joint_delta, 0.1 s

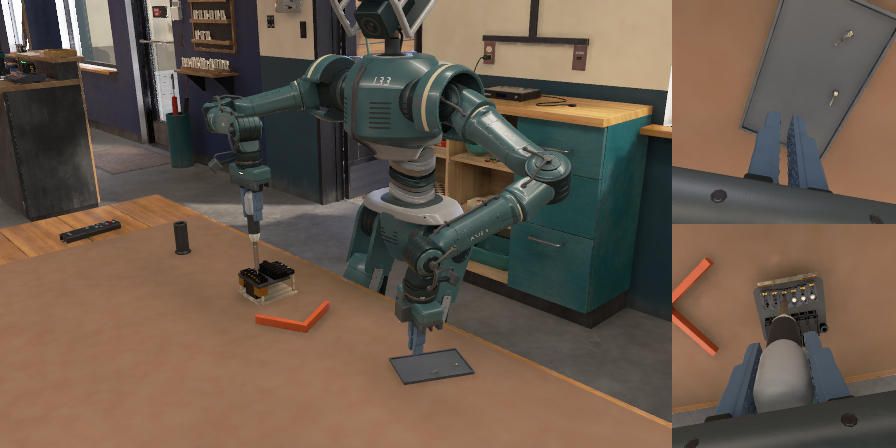R joints 77 30 -83 107 80 -93 74, 416 -83 224, 0 0 -100, 2 -100 0, 35. L joints 21 71 -46 95 77 -70 -1, 360 414 50, -6 -13 -99, 30 94 -14, 8. Torso joints 459. Base. Camera 1211 1233 722, -59 -74 -33, -77 63 -3

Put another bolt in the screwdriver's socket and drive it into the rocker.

R501500501502500499501466 L488520491505451529456501 B500500500
